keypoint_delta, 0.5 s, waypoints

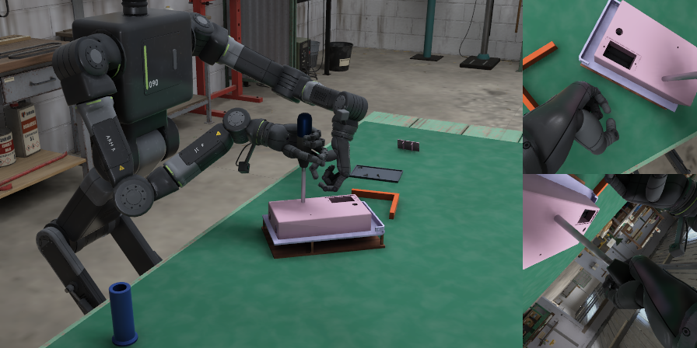R 124 505 1363, 51 9 -86, 84 17 51, 0, tips 16 49 122, 23 58 124, 6 52 124, -10 38 75, -22 36 73. L 135 636 1541, -78 63 -5, -58 -69 43, 2, tips 18 -35 106, 18 -60 108, 7 -43 74, -10 -40 66, -21 -39 59. Base. Camera 719, 0 37 93, 100 1 0

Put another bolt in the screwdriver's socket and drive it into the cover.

R500493500497497498505498503t499509496i499496499m500496498r500503491l501503487 L501500500497498501502504497t500500500i500500500m500500499r500500500l500500500 B500500500
